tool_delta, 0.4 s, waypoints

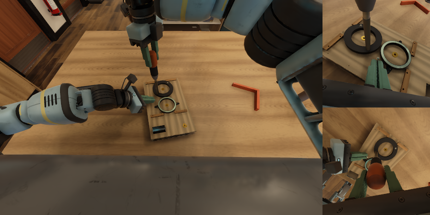R -33 260 355, 10 99 -6, 52 0 86, 36. L -45 430 299, 68 61 39, 50 0 -87, 2. Base. Camera 487, 0 86 51, 100 0 0

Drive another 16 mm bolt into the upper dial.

R501500500500502500464 L518496486500505489498 B500500500
